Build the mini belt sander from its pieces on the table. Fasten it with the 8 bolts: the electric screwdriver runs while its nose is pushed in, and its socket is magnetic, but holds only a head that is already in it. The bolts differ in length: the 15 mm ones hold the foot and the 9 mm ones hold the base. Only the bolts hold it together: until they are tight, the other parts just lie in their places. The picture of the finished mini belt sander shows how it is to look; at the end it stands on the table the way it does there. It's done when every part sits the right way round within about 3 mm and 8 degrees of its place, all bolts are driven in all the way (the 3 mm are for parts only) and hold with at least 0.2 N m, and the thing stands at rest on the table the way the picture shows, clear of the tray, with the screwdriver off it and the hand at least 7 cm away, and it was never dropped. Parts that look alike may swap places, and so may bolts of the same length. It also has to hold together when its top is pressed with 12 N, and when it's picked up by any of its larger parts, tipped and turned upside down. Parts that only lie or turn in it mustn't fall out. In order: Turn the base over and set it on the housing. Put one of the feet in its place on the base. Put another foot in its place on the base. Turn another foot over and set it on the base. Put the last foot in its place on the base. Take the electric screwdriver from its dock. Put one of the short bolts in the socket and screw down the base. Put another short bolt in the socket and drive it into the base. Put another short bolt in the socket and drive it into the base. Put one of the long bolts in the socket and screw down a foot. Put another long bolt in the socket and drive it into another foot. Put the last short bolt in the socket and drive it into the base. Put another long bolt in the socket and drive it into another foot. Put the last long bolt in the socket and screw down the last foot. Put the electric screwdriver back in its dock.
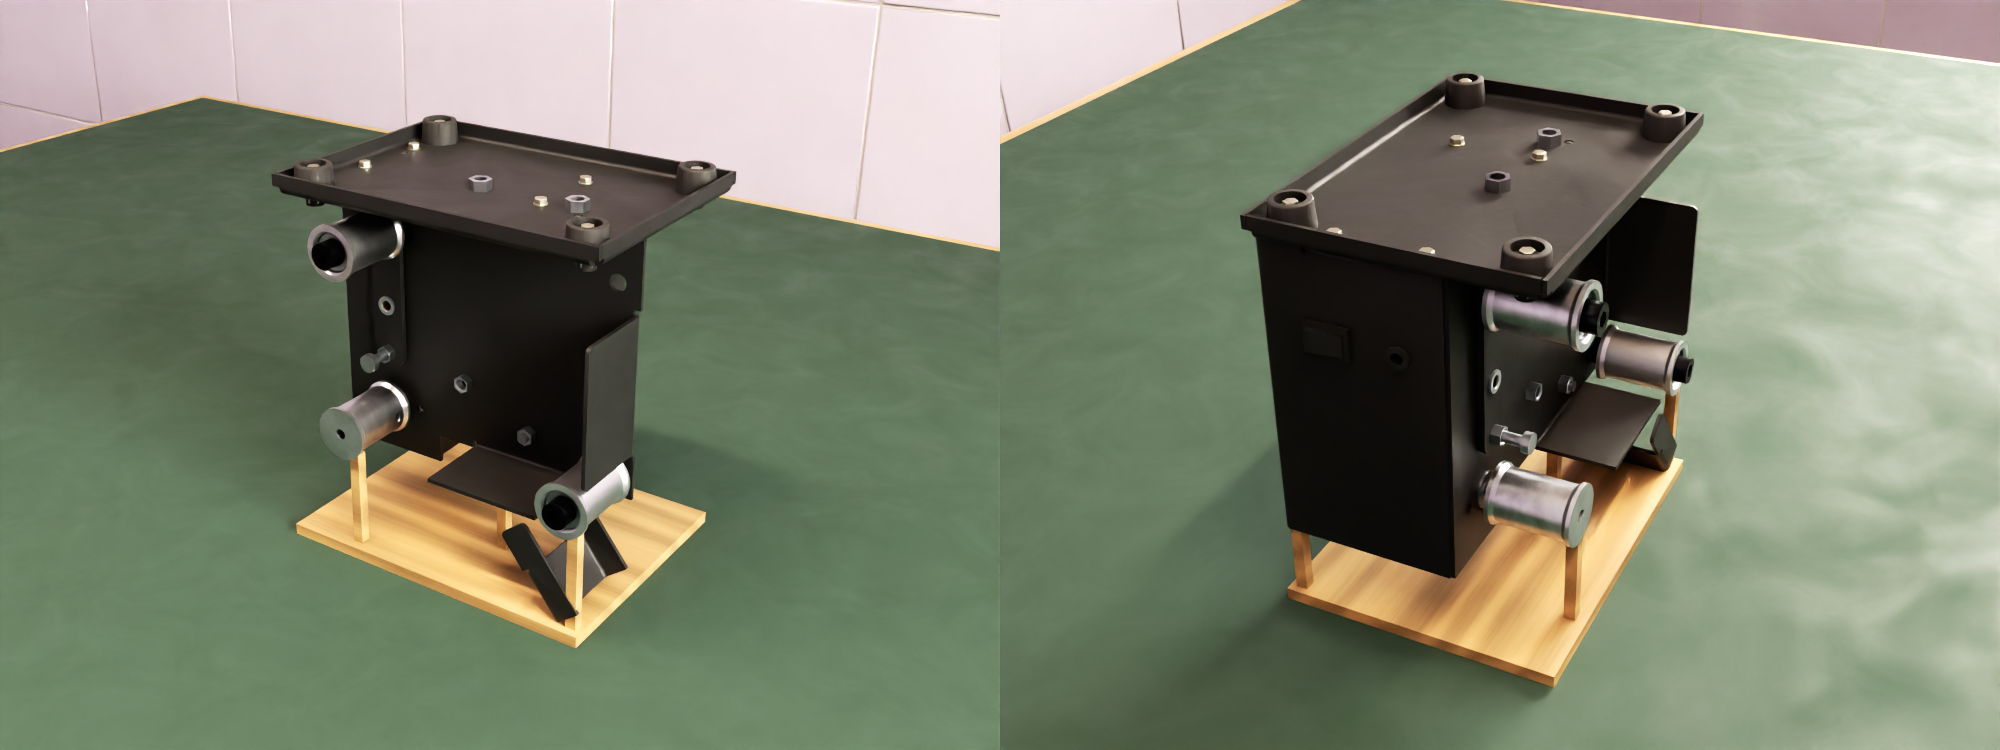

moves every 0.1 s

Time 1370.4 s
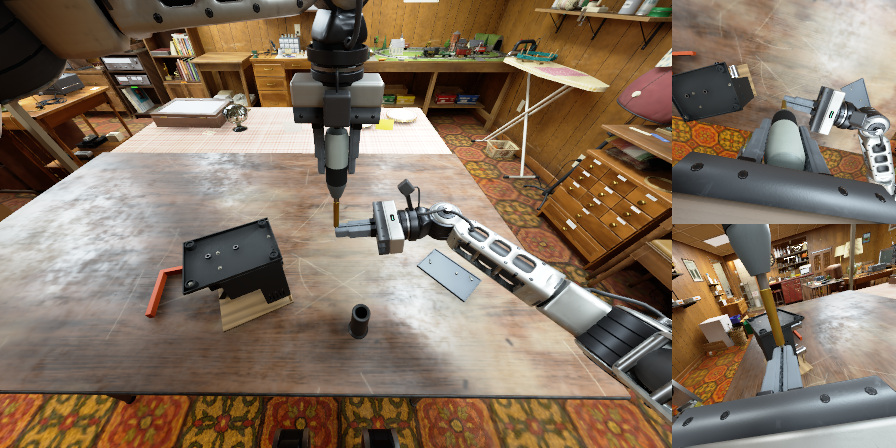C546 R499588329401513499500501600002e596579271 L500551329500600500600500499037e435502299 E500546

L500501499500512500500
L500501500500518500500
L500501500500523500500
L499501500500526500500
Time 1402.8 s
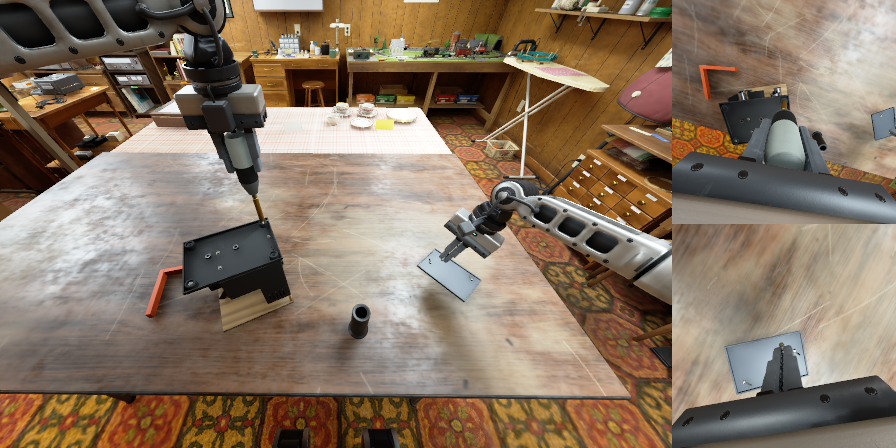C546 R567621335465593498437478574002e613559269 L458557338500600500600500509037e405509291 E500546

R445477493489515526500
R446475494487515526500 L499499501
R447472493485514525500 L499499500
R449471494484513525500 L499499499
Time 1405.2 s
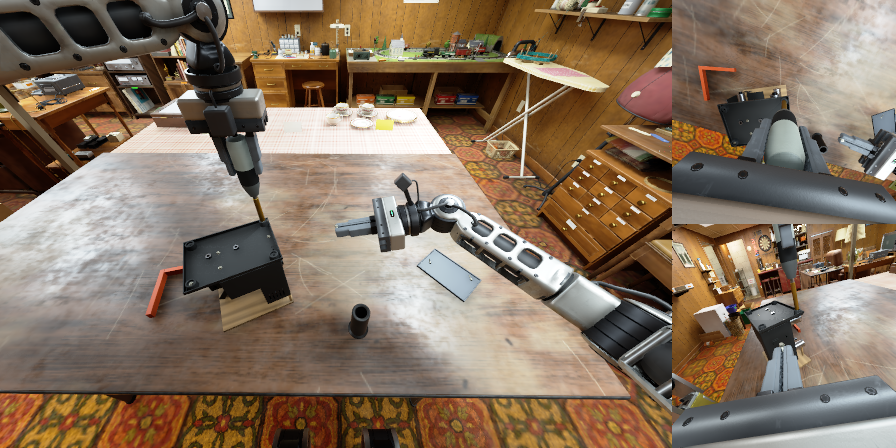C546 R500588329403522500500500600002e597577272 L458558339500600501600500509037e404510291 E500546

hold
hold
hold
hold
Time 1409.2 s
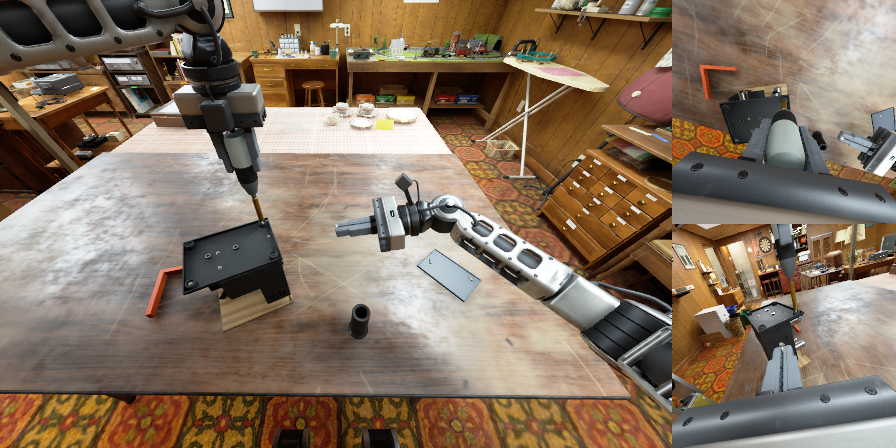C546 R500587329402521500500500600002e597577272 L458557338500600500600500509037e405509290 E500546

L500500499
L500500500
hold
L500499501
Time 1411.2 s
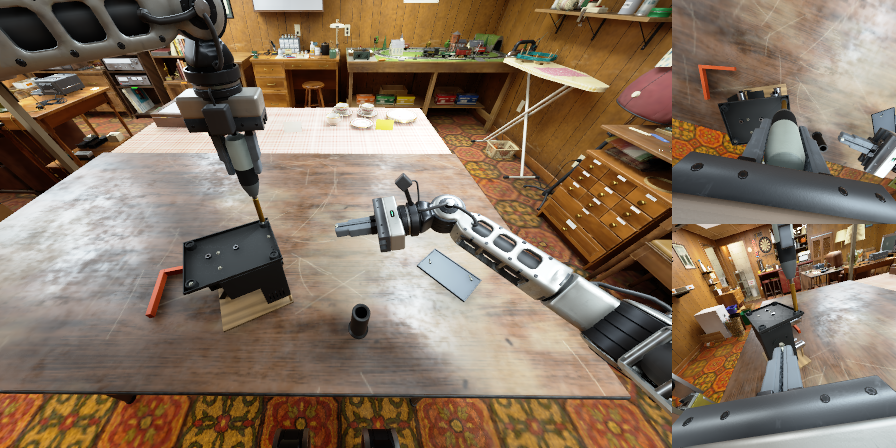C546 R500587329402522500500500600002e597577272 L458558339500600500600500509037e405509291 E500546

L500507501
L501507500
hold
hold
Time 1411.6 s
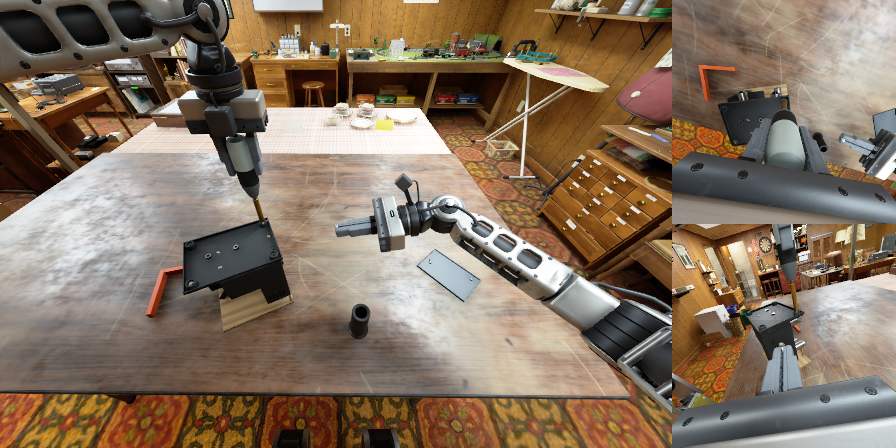C546 R499587329402521500500500600002e597577272 L458558339499600500600501509037e405509291 E500546

hold
hold
L500506500
hold
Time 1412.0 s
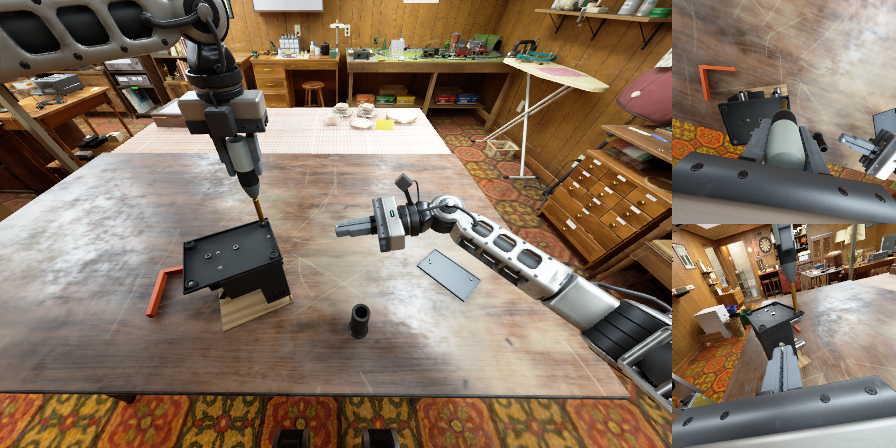C546 R499587329402521500500500600002e597577272 L458558339499600500600501509037e405509291 E500546

hold
hold
L500506501
hold
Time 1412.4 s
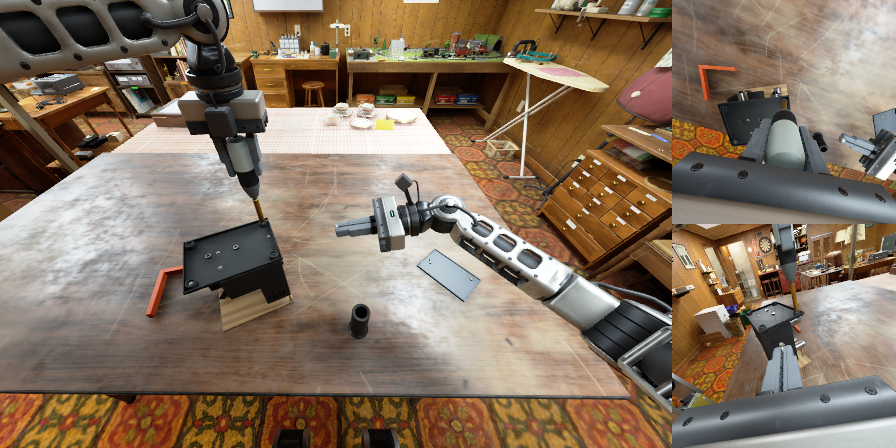C546 R499587329402521500500500600002e597577272 L458559339499600500600501509037e405509291 E500546

hold
L500506500
hold
hold
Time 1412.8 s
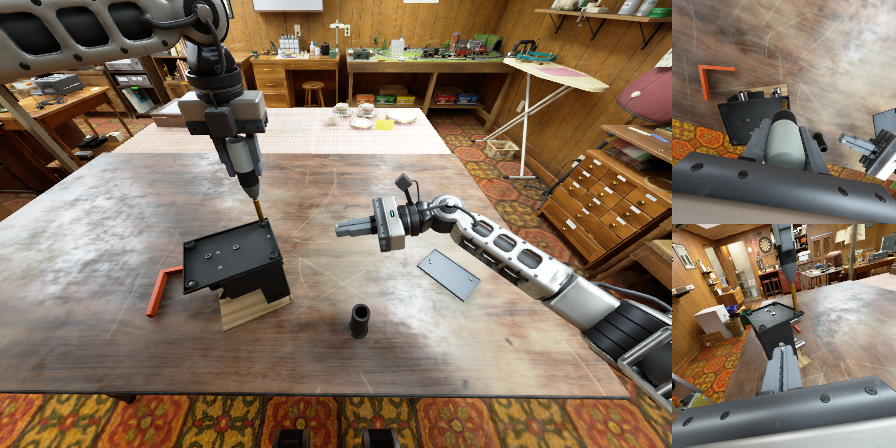C546 R499587329402521500500500600002e597577272 L458559339499600500600501509037e405510291 E500546

hold
hold
hold
hold
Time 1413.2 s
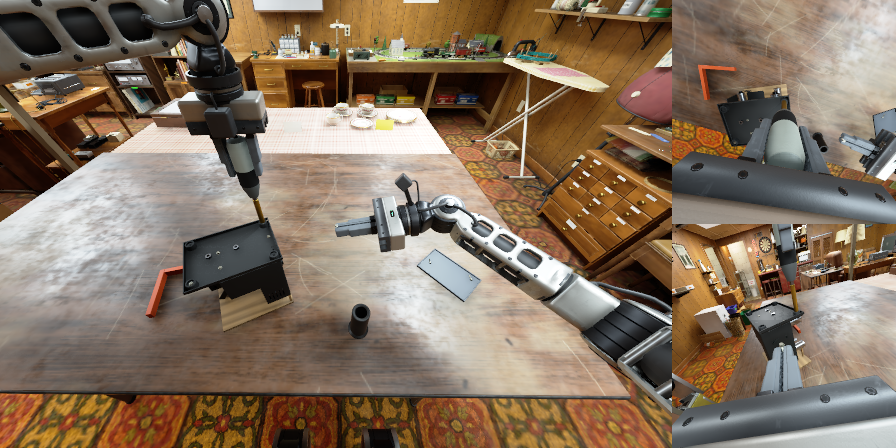C546 R500587329402522500500500600002e597577272 L458559339499600500600501509037e405510291 E500546

hold
hold
hold
hold
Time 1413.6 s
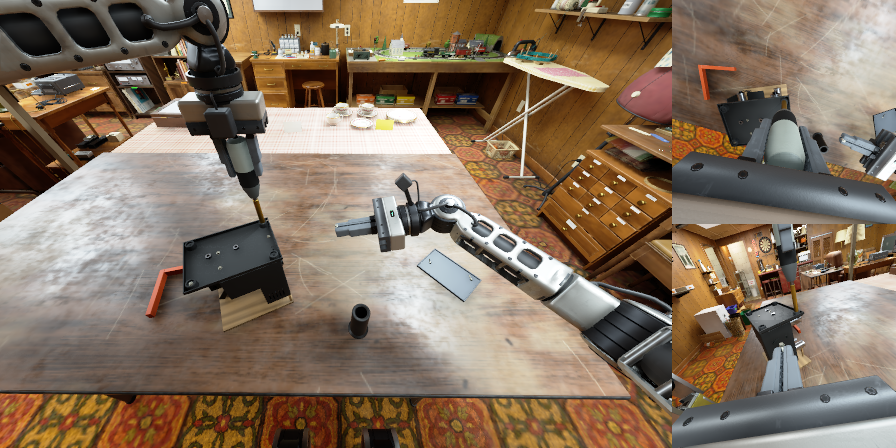C546 R500587329402522500500500600002e597577272 L458559339499600500600501509037e405510291 E500546

hold
hold
hold
hold
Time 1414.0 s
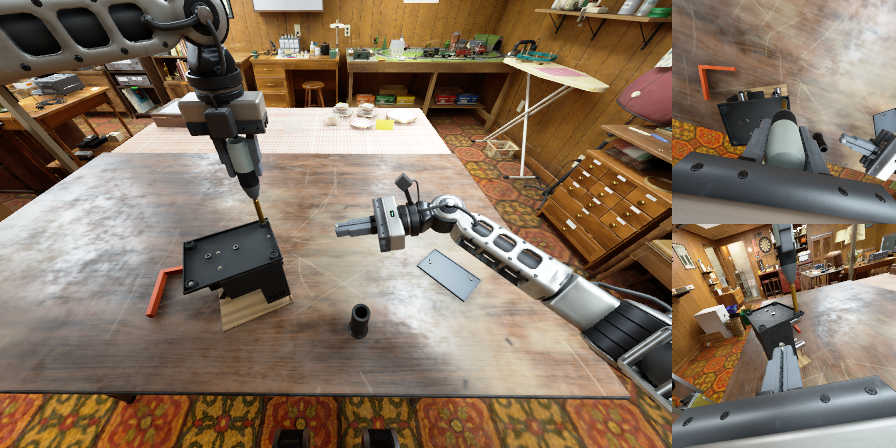C546 R500587329402522500500500600002e597577272 L458559339499600500600501509037e405510291 E500546

hold
hold
L500505500
hold
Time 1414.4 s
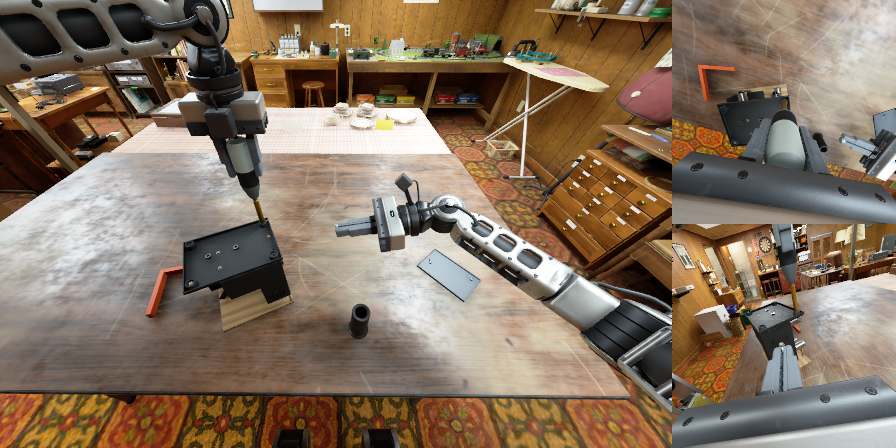C546 R500587329402522500500500600002e597577272 L458559339499600500600501509037e405510291 E500546

hold
L500505500
hold
hold
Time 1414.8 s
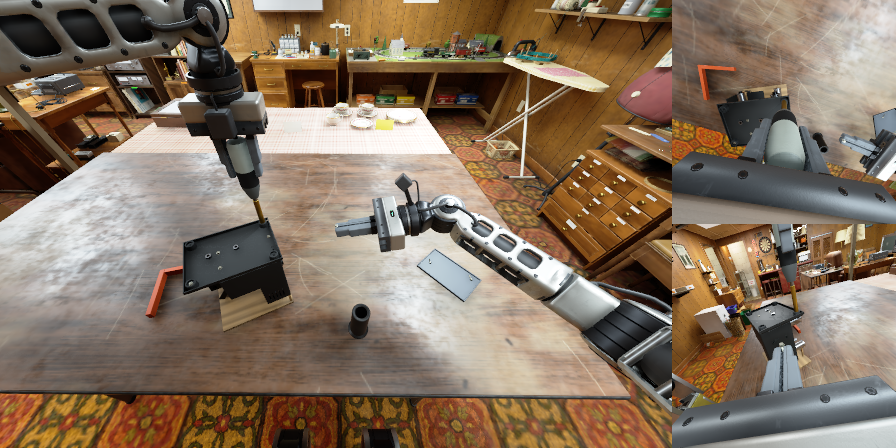C546 R500587329402522500500500600002e597577272 L458559338500600500600500509037e405510291 E500546

L500505500
hold
hold
L500505501
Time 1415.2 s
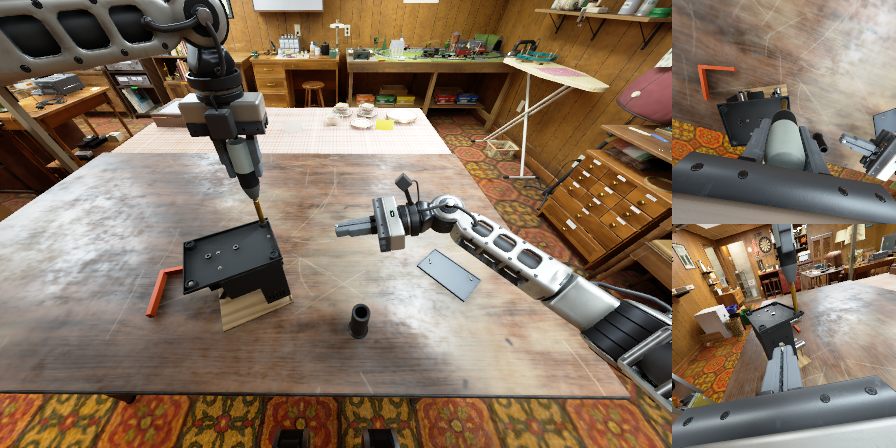C546 R500587329402522500500500600002e597577272 L458559338500600500600500509037e405510291 E500546

hold
hold
L500505500
hold
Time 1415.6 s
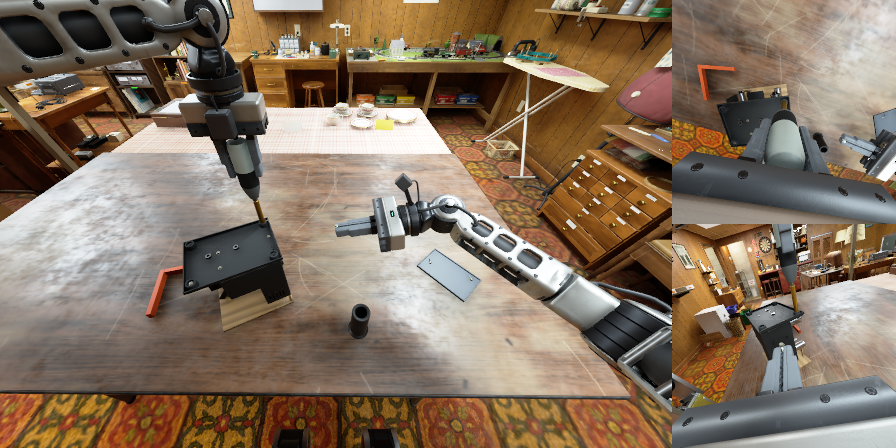C546 R499587329402521500500500600002e597577272 L458559339500600500600501509037e405510291 E500546

L500505500
hold
hold
hold
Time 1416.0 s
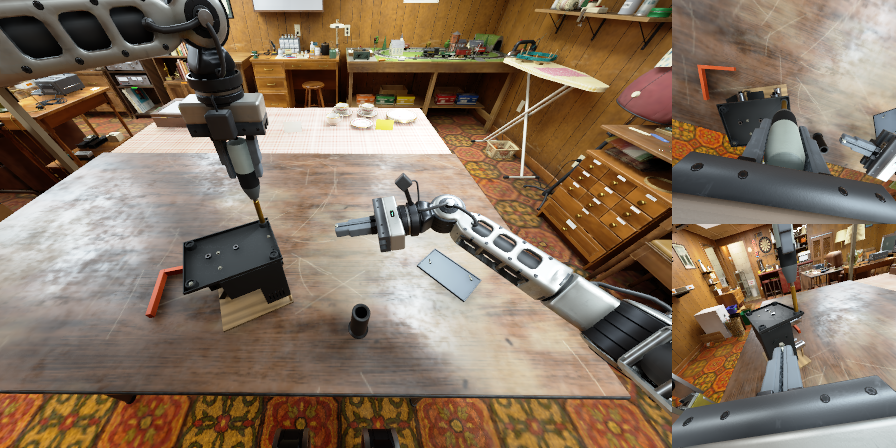C546 R499587329402522500500500600002e597577272 L458560339500600500600500509037e405510291 E500546

L500505500
hold
hold
L500505501
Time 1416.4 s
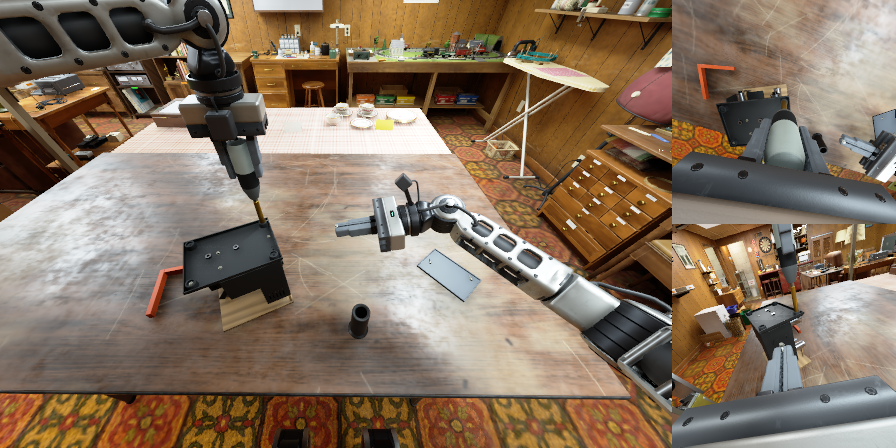C546 R500587329402522500500500600002e597577272 L458560339500600500600500510037e404510291 E500546

hold
hold
L500506500
hold
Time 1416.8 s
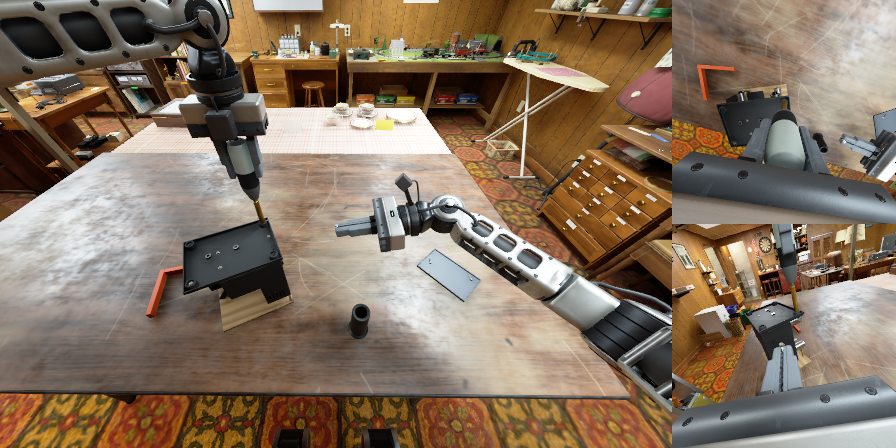C546 R499587329402521500500500600002e597577272 L458560339500600500600500509037e405510291 E500546

hold
hold
hold
hold
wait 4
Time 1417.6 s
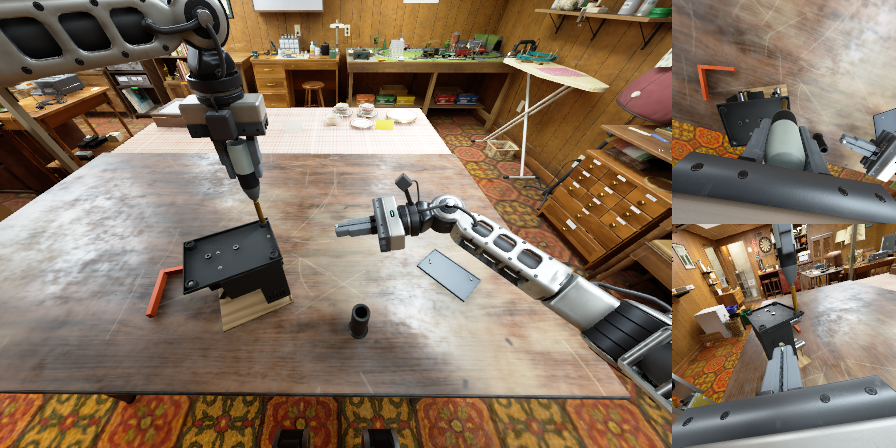C546 R499587329402521500500500600002e597577272 L458560339500600500600500509037e404510291 E500546

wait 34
L500505501
L500500501
L500492500
L502481499
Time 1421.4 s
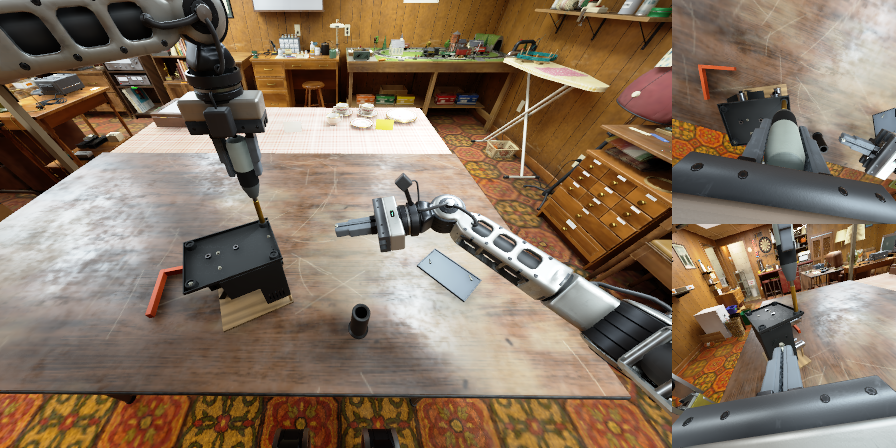C546 R500587329402522500500500600002e597577272 L458559339500600499600500509037e405510291 E500546

L506471496501501500500
L522474486501503500500
L536484478501504500500
L544492476500505501500
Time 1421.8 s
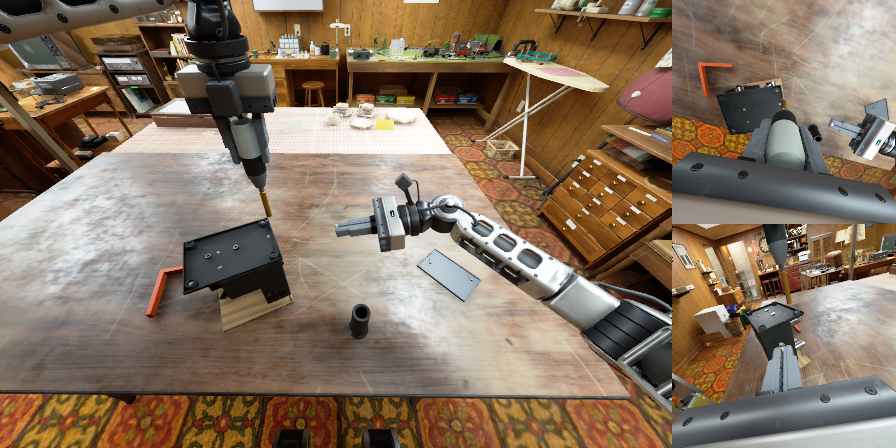C546 R500587329402522500499500600002e597577272 L464550335500600501600500506037e409505291 E500546

L546495476500504501500e528487509
L548495476499503501500
L547496479499503501500
L542500487499502499500
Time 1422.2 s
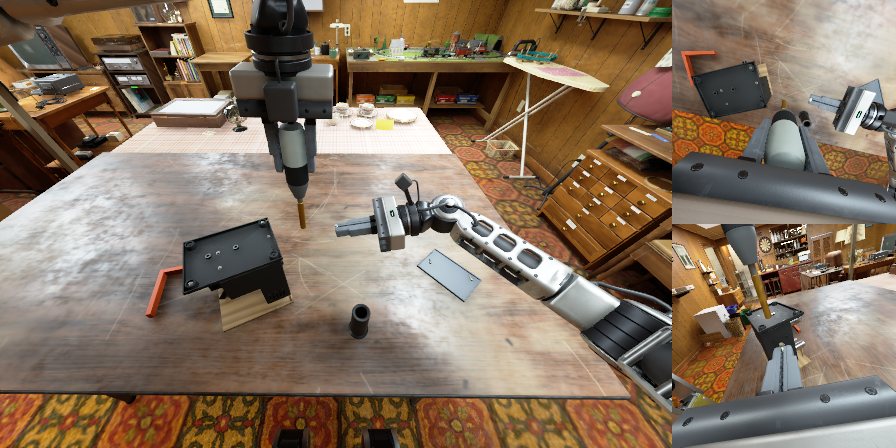C546 R499587329402522500500500600002e597577272 L487547323498600500600502500037e422500295 E500546

L535504496500500498500
L522506504
L511505508
L503502506
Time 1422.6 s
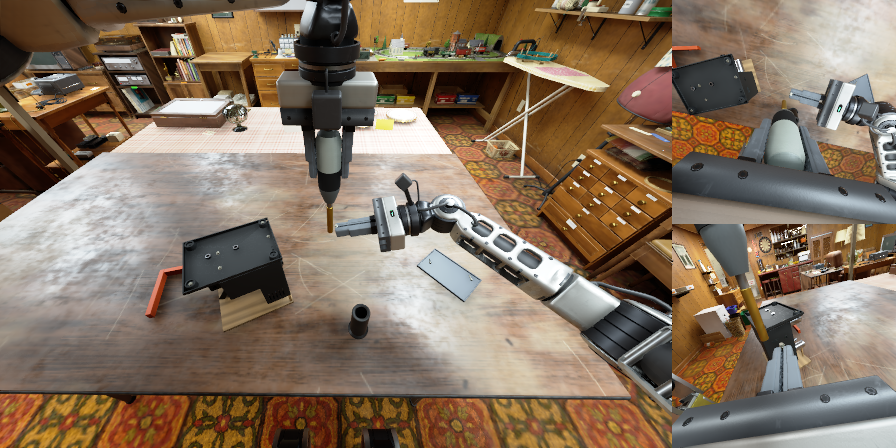C546 R499587329402522500500500600002e597577272 L497550324499600500600501500037e431501298 E500546

hold
hold
hold
hold
hold
hold
hold
hold
hold
hold
hold
hold
hold
hold
hold
hold
hold
hold
hold
hold
hold
hold
hold
hold
hold
hold
hold
hold
hold
hold
hold
hold
hold
L500499500
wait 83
L500499500
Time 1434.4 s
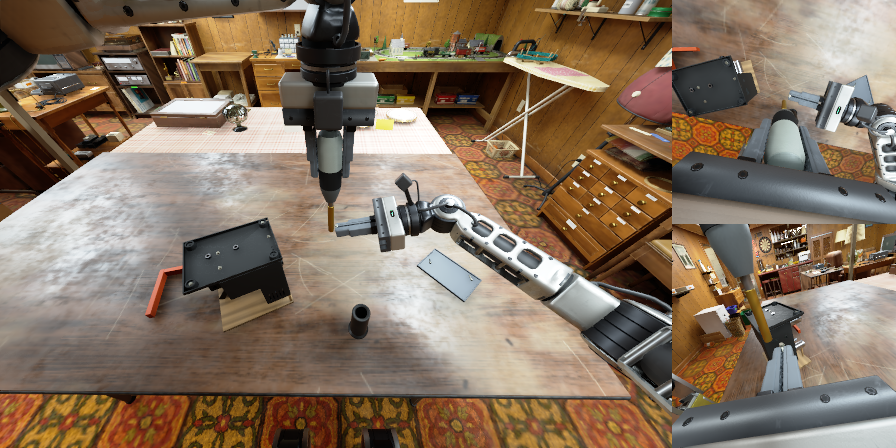C546 R500587329402522500500500600002e597577272 L497550325499600500600501500037e431501298 E500546

L501499502
L503499504
L503499505
L503499505
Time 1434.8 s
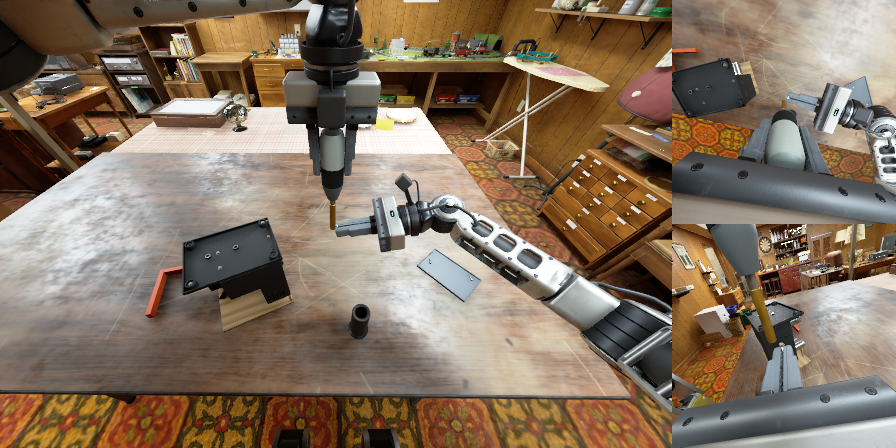C546 R499587329402522500500500600002e597577272 L498550326499600500600501500037e432501299 E500546

L503498504
L503498504
L503499504
L502500504
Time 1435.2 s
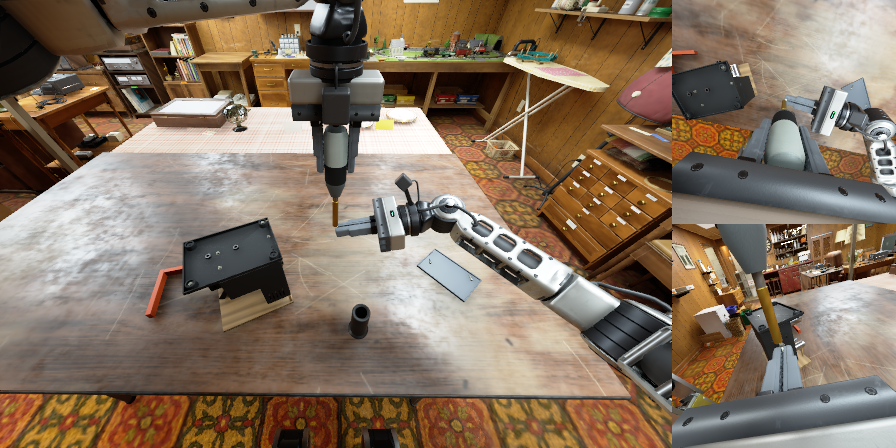C546 R500587329402522500500500600002e597577272 L500550328499600500600501500037e434502299 E500546

L501500502
L501500501
L501500500
L500500500
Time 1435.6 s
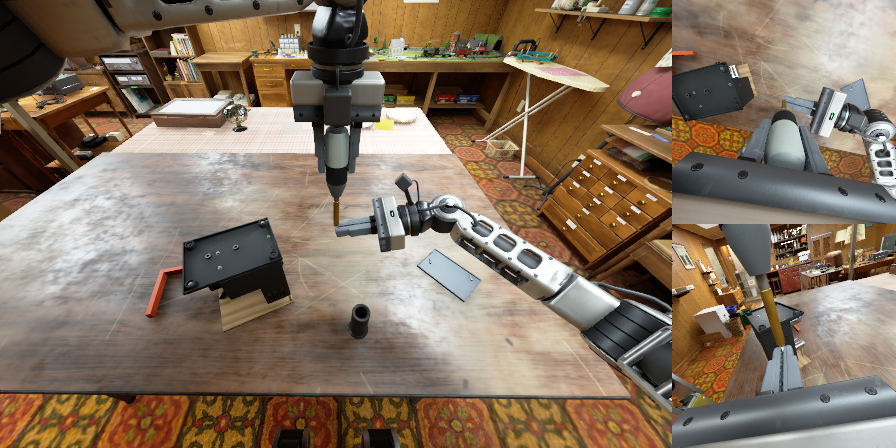C546 R500587329402522500500500600002e597577272 L500550329499600500600501500037e435502299 E500546

hold
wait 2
L500500500
hold
L500499501
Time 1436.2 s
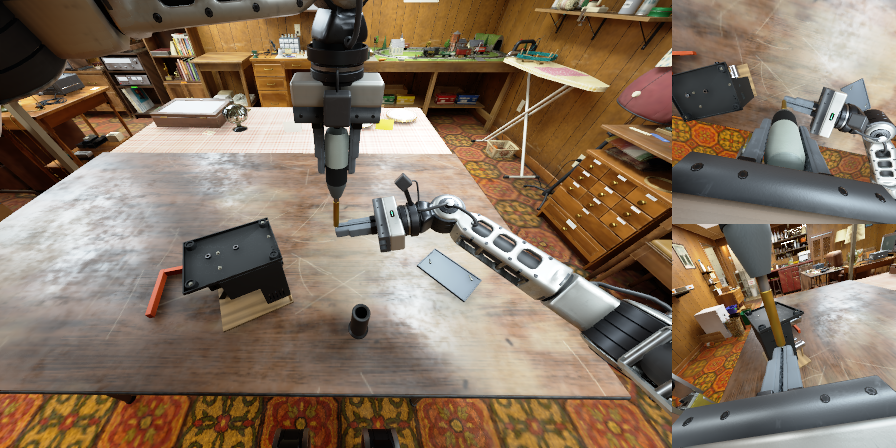C546 R500588329402522500500500600002e597577272 L500551329500600500600500500037e435502299 E500546

L499499500
hold
L499499498
hold
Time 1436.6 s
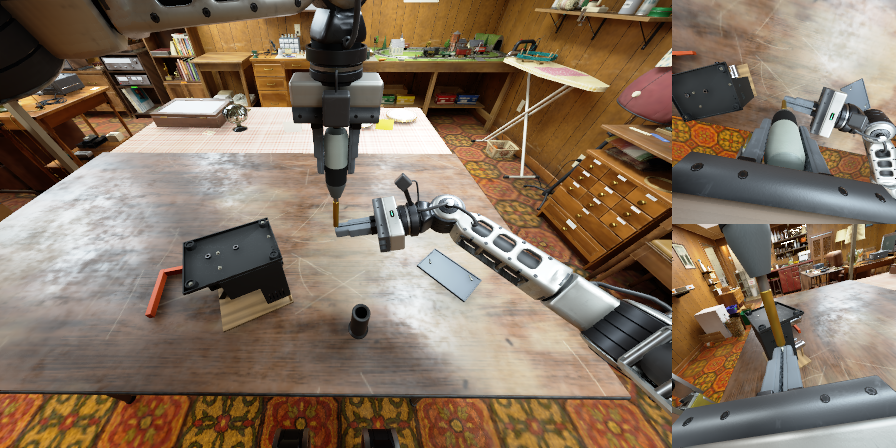C546 R499588329402522499499500600002e597577272 L500551329500600500600500500037e434502299 E500546

L501499498
R501499500 L502499499
L502500500
L501500501
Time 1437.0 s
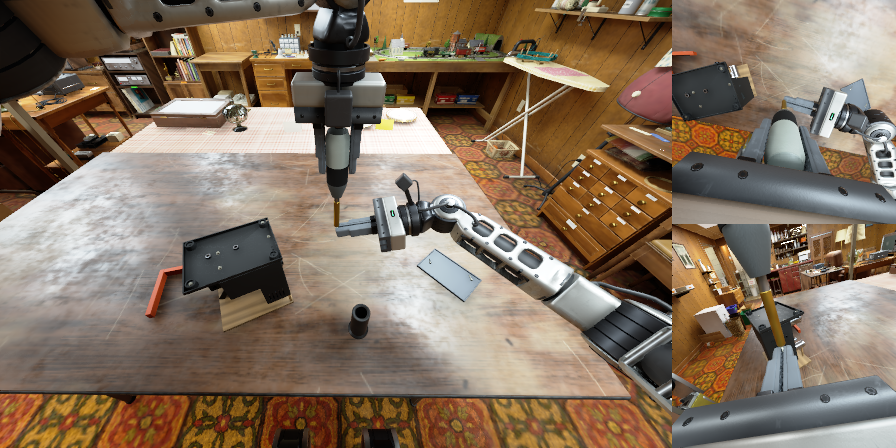C546 R500587329402522499499500600002e597577272 L500551329499600500600501500037e435502299 E500546

L500500501
L499500501
L499500500
L499500499500501500500
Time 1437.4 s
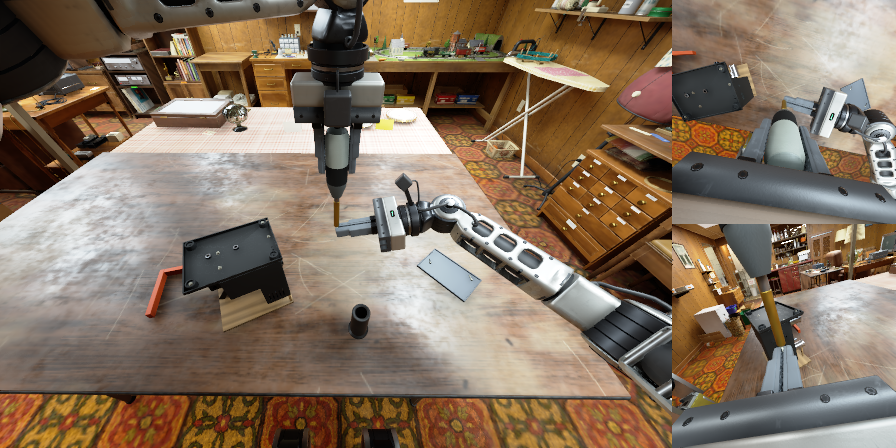C546 R500588329402522500500500600002e597577272 L500551329500600500600500500037e435502299 E500546

L499500499500507500500
L500500499500513500500
L500500500500519500500
L500500500500524500500
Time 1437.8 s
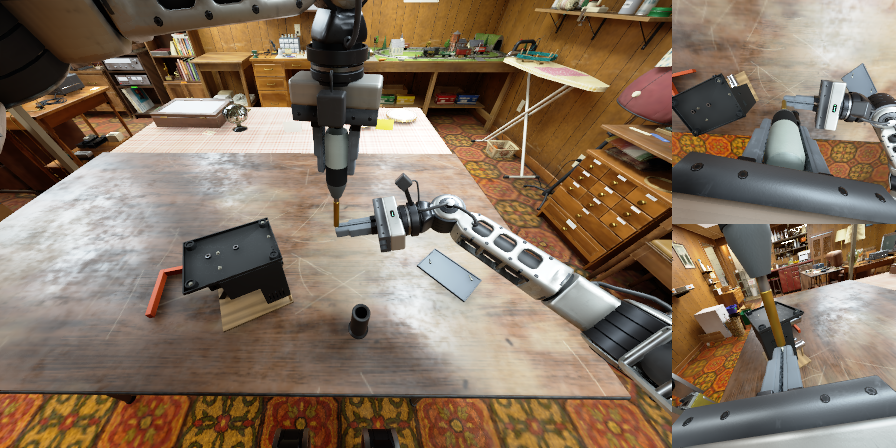C546 R500587329402522500500500600002e597577272 L500551329500600500597500478037e434503300 E500546

L499500500500527500500
L499500500500528500500
L499499500500528500500
L500499500500527500500
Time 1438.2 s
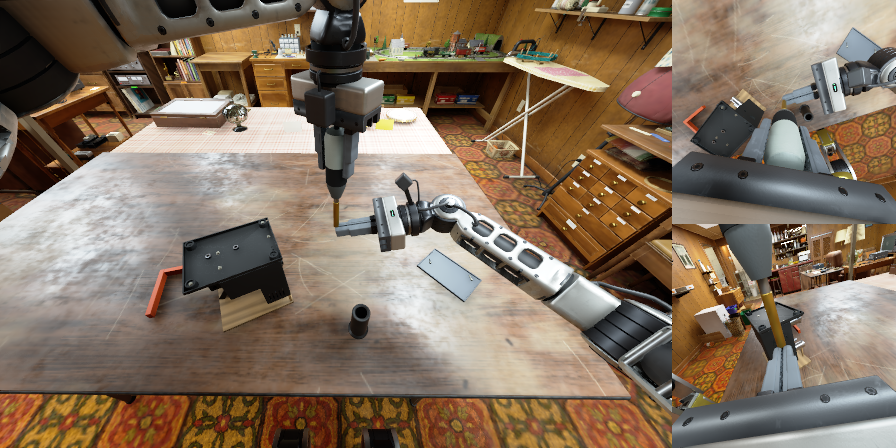C546 R500587329402522500500500600002e597577272 L500551329500600500580500440037e434505300 E500546

L500499500500527501500
L500499500500528501500
L499499500500528500500
L499499500500527500500
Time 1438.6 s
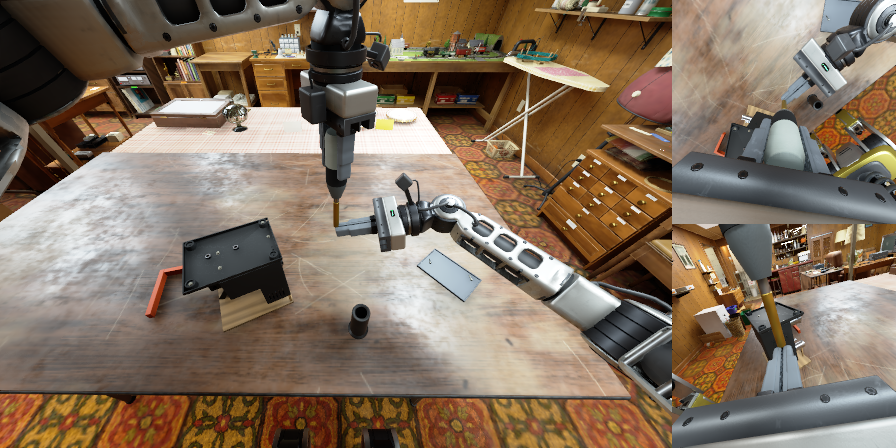C546 R500587329402521500500500600002e597577272 L499551329500600500549500413037e434507301 E500546

L499499500500527500500
L500499500500527501500
L500499500500527501500
L500499501500525501500
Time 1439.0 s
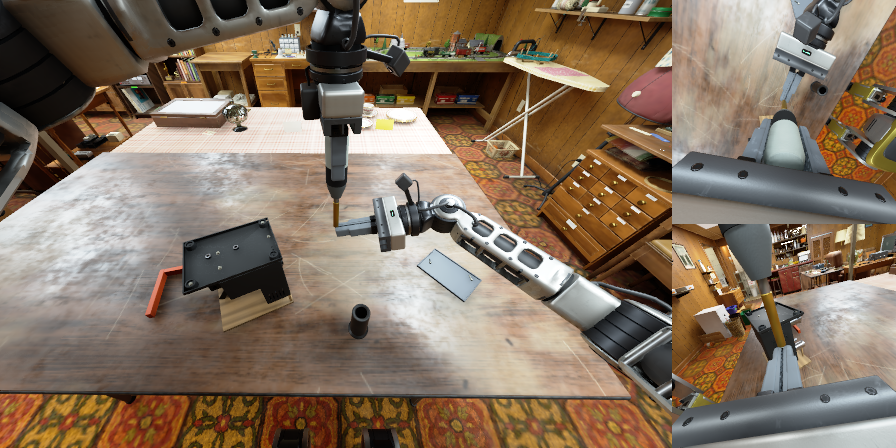C546 R500587329402521500500500600002e597577272 L499551329499600500510500401037e434509302 E500546

L499499501500522500500
L499500500500518500500
L500499500500514500500
L500499500500510501500
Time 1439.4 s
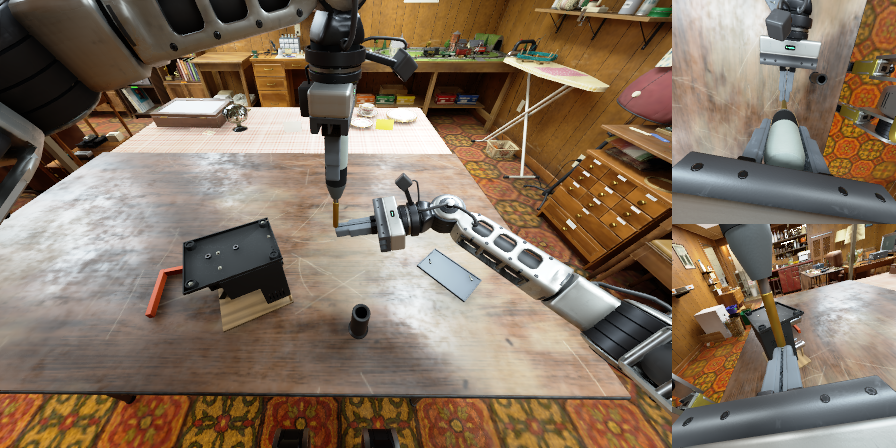C546 R500587329402522500500500600002e597577272 L499551329500600499485499401037e434510302 E500546

hold
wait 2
L500499500
hold
hold
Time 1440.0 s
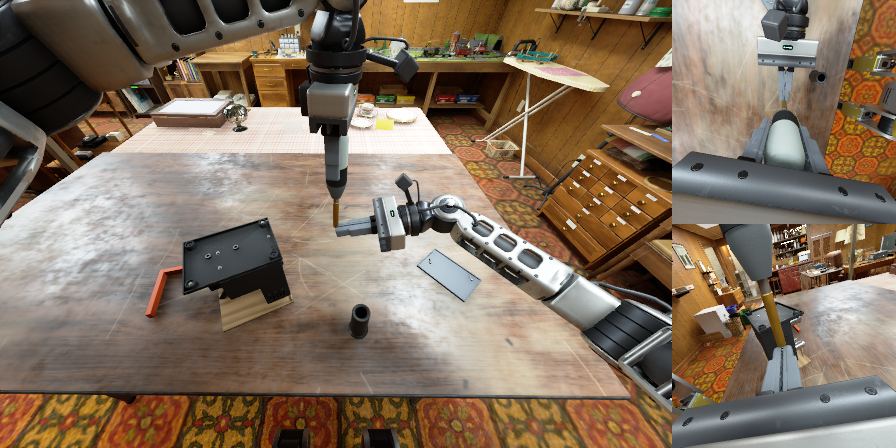C546 R500587329402522500500500600002e597577272 L499551329499600499483499401037e435510302 E500546

hold
hold
hold
hold
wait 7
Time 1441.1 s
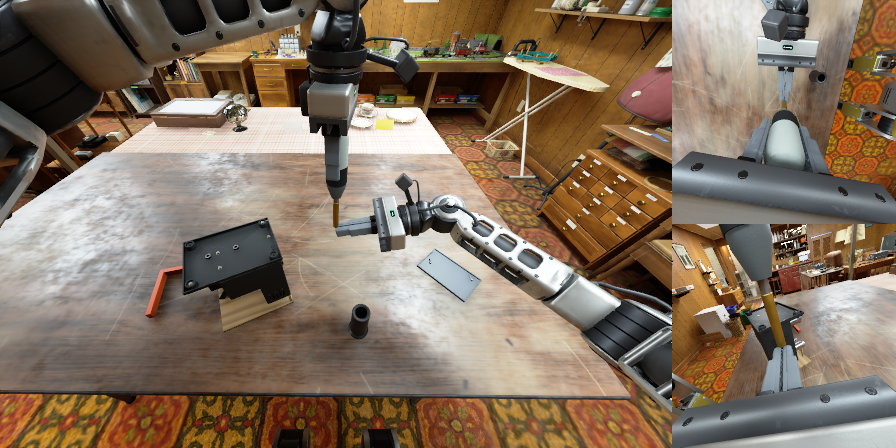C546 R500587329402522500500500600002e597577272 L499551329499600499483499401037e435510302 E500546

hold
hold
hold
hold
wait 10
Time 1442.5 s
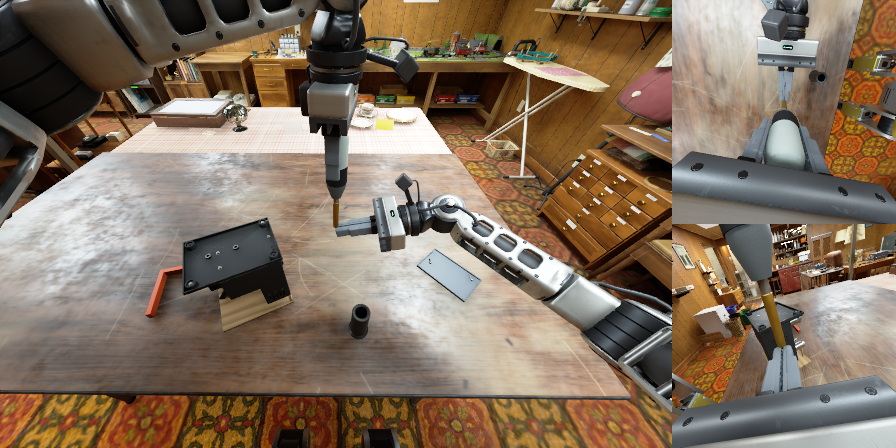C546 R500587329402522500500500600002e597577272 L499551329499600499483499401037e435510302 E500546

hold
hold
hold
hold
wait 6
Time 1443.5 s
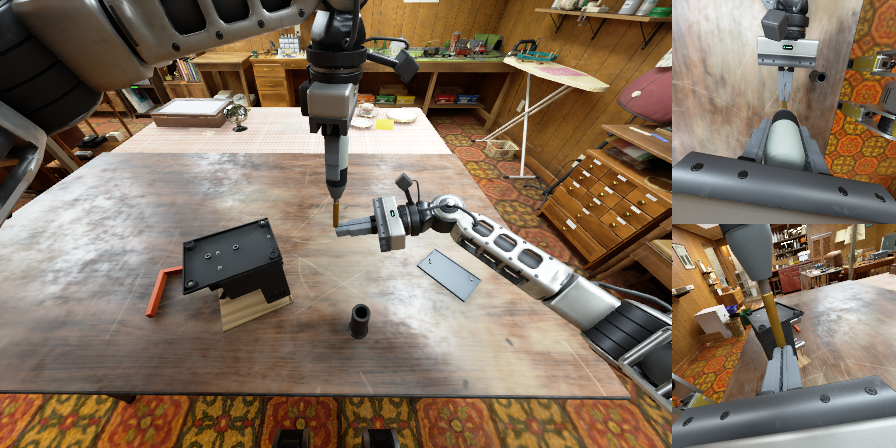C546 R500587329402522500500500600002e597577272 L499551329499600499483499401037e435510302 E500546

hold
hold
hold
hold
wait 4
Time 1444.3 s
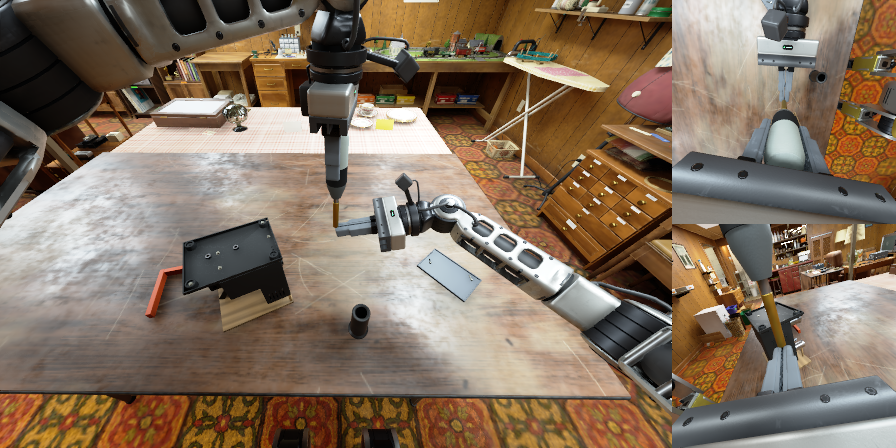C546 R500587329402522500500500600002e597577272 L499551329499600499483499401037e435510302 E500546

R500500500500500500515
R500500500500500500508
hold
hold
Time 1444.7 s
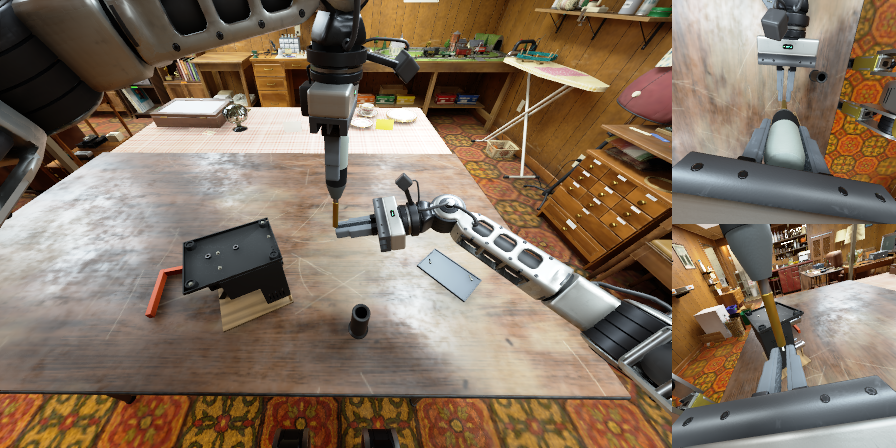C546 R500587329402522500500500600009e597577272 L499551329499600500483499401037e435510302 E500546

hold
R503501500
R509502500
R519503500502499498500 L498497499
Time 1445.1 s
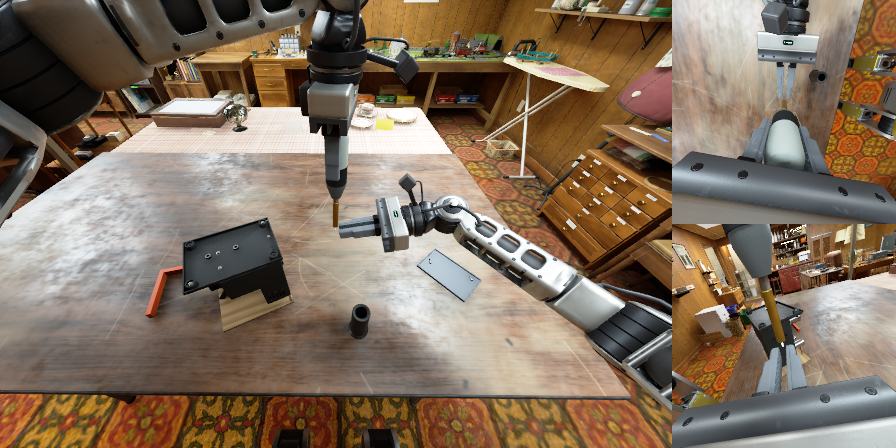C546 R501588329402522500500500600009e598577271 L499551329499600500483499401037e435510302 E500546

R528505500505497496500 L493495499e492495497
R536511502510493491500 L485493498500496499500
R542518506516488484500 L477492496500488499500
R545523510521484480500 L468493493500480499500
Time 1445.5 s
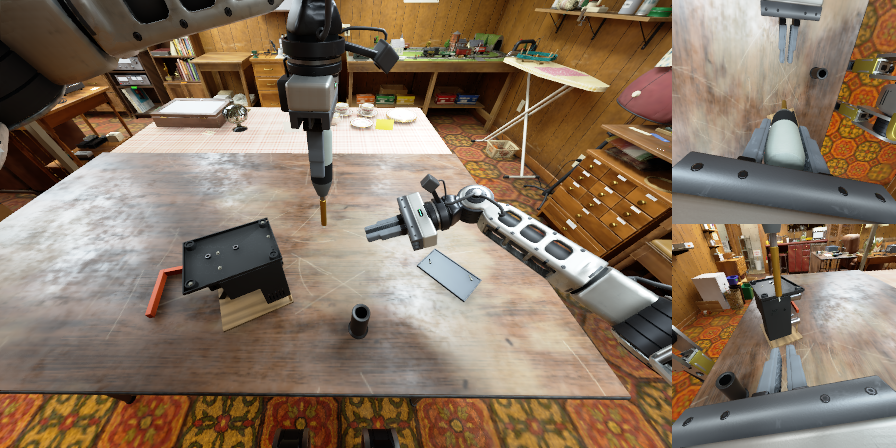C546 R519594331408539493485482597009e603572271 L492549328500600500495500400037e429508300 E500546

R545526512523482478500 L460496490500474500500
R544527513523480477500 L455498488500471501500
R544527514523479476500 L454499488500470501500
R544526515521479476500 L460501489499472501500
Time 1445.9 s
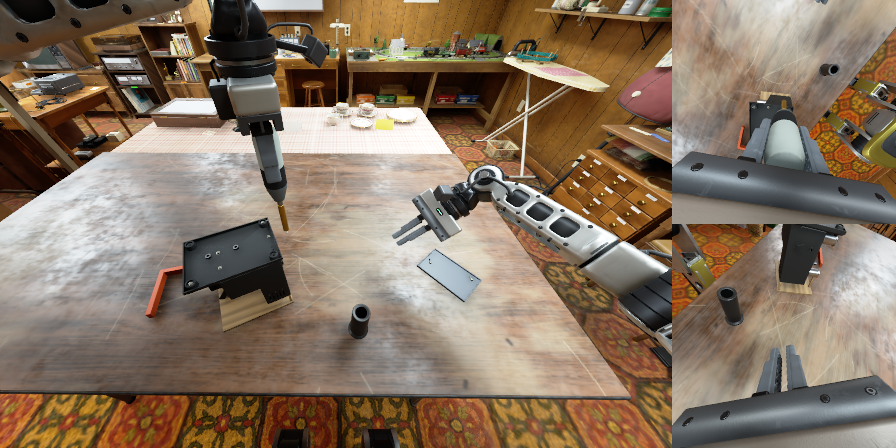C546 R536604336427567488453464580009e604565276 L475548323500600501533501405037e411508294 E500546

R545525516519478475500 L469504490499475500500
R545525517518478475500 L481506493500482500500
R545525516516478474500 L491508496500491500500
R544526515514478474500 L498507499500496500500
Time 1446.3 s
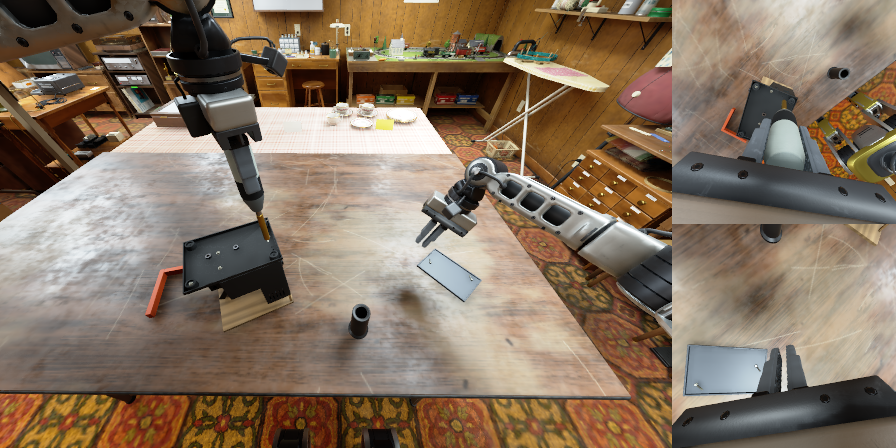C546 R558616344466594491415473545009e603560281 L465552320500600500557500418037e402510289 E500546

R541528515512478474500
R532529513510482477500
R521529509507486481500
R510525504504492488500
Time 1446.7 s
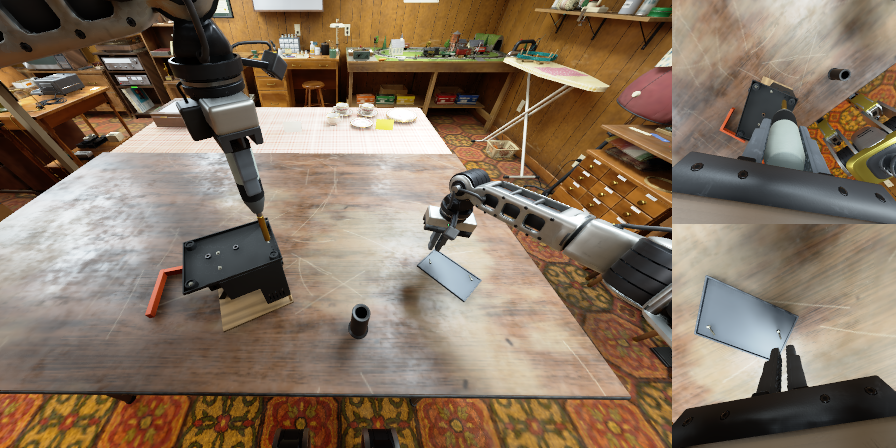C546 R570629349498600499402498520009e600559284 L466552320500600500558500419037e402510289 E500546

R503519501502497495500
R500511500
hold
hold
hold
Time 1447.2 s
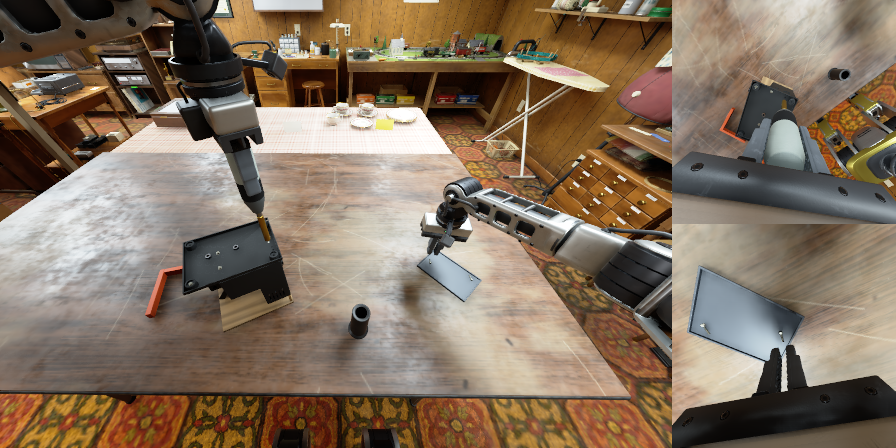C546 R570633349500600500402500518009e598561284 L466552320500600500558500418037e402510289 E500546

hold
hold
hold
hold
R500501500
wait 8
